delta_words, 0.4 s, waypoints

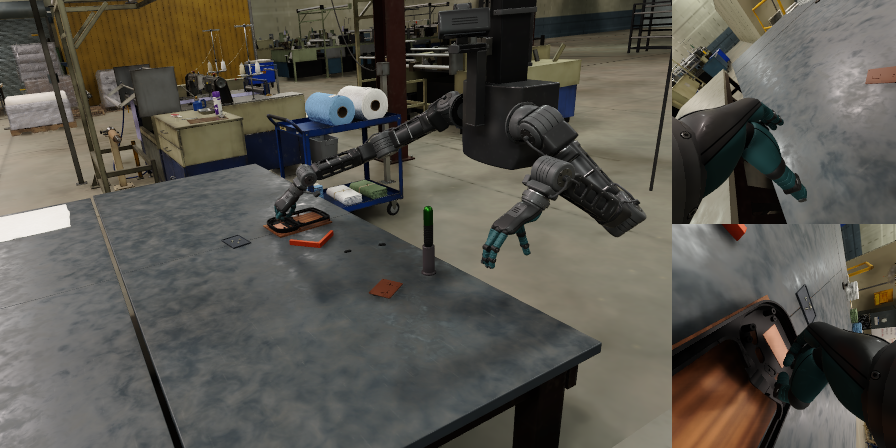R -276 739 2015, -21 85 48, -77 15 -62, 4, tips 18 33 106, 18 60 108, 7 44 71, -10 41 63. L 377 546 1117, 0 100 0, 95 0 32, 96, tips 15 12 123, 21 -106 124, 4 -106 125, -13 -107 122. Base. Camera 772, -3 36 93, 100 8 0

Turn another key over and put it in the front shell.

R up 7t500500500i500500500m500500503r500500502 L right 0 B500500500
